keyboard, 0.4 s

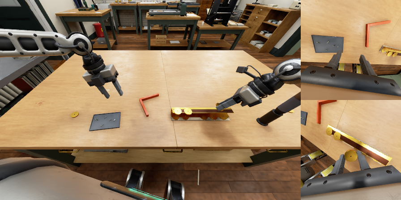R 311 343 275, -44 89 12, 72 27 64, 38. L -163 314 319, 24 97 -6, 97 -24 3, 56. Base. Head 14 48. Camera 475, 0 74 67, 100 0 0

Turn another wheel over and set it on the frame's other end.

R> d71 f26 w3 k7 e7 l20 x37 L> a32 f3 w5 i3 j12
